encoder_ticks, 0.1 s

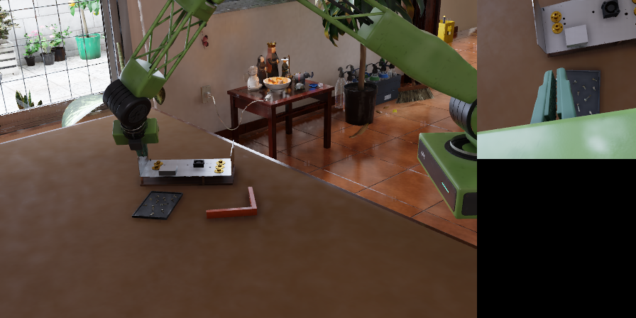R joints -5 50 91 -49 51 -52, 947 -63 129, 3 -59 -81, -100 -6 0, 5. Torso joints 632. Base. Camera 608 1386 725, 5 -92 -39, -100 -4 -4
1989,2621,3088,1487,2634,1453,5,632,0,0,2048

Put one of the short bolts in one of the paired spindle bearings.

2038,2604,3078,1613,2580,1323,0,632,0,0,2048
